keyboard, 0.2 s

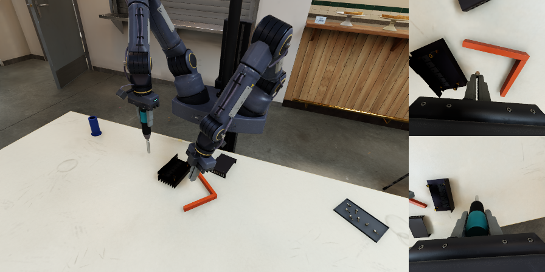R -199 463 739, 0 100 0, -87 0 49, 33. L -7 602 592, -26 96 -4, 57 12 -82, 3. Base. Camera 1420, 3 57 82, 100 -6 0

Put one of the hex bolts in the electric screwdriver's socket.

R> x10 L> d5 r2 s1 i7 q10 j4 x3
